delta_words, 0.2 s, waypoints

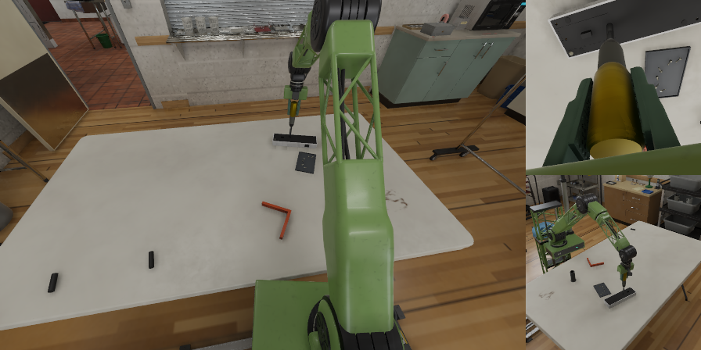R 157 560 934, -2 99 -14, 99 1 -12, 34. Base. Head 2 48. Camera 747, 0 74 67, 100 0 0

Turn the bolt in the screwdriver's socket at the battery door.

R down 2 tipaway 0 close 34 B500500500
